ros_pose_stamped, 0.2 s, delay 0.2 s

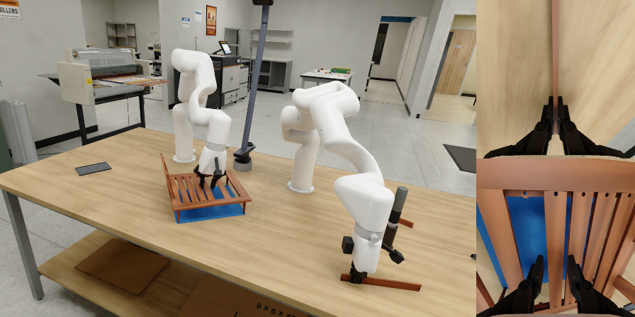R 406 20 100, 13 -13 -98, 67 -72 18, 36. L 566 612 28, 0 0 -100, 95 30 0, 4. Camera 1315 540 646, -85 -37 -38, -42 91 5
right_pose: {position: {x: 0.4055, y: 0.0205, z: 0.0997}, orientation: {x: 0.926, y: 0.365, z: 0.037, w: 0.085}}
right_gripper: {position: 0.0360}
left_pose: {position: {x: 0.5662, y: 0.6121, z: 0.0281}, orientation: {x: 0.593, y: 0.805, z: 0.000, w: 0.002}}
left_gripper: {position: 0.0045}

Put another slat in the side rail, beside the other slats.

right_pose: {position: {x: 0.4048, y: 0.0211, z: 0.1225}, orientation: {x: 0.928, y: 0.362, z: 0.033, w: 0.080}}
left_pose: {position: {x: 0.5657, y: 0.6102, z: 0.0504}, orientation: {x: 0.593, y: 0.805, z: 0.000, w: 0.002}}
left_gripper: {position: 0.0000}
